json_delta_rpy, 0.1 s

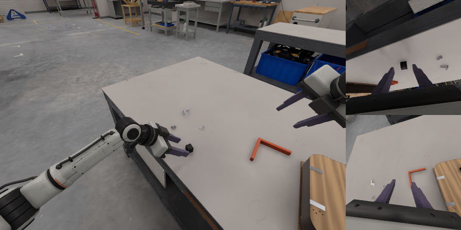R 513 -341 257, 53 -5 -85, -70 -58 -41, 56. L 543 -20 51, 32 -63 -71, 89 45 0, 64. Base. Camera 154 3 560, 76 2 -66, 3 -100 0

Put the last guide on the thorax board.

{"left": {"position": {"x": 1.7, "y": -4.1, "z": -4.8}, "rotation": {"roll": 0.0, "pitch": 0.0, "yaw": 0.5}, "grip": 0.33}}
